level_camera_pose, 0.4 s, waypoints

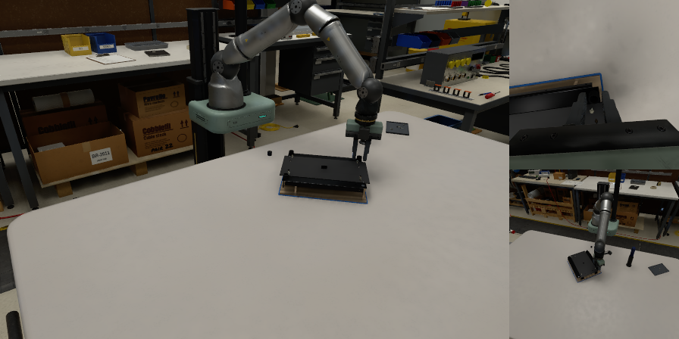R 357 511 1097, 0 100 -1, 97 0 -25, 24. Base. Camera 576, 0 46 89, 100 -1 0
R589628524500600499597500475024 B500500500

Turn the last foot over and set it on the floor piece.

R587623532496599485596500474024
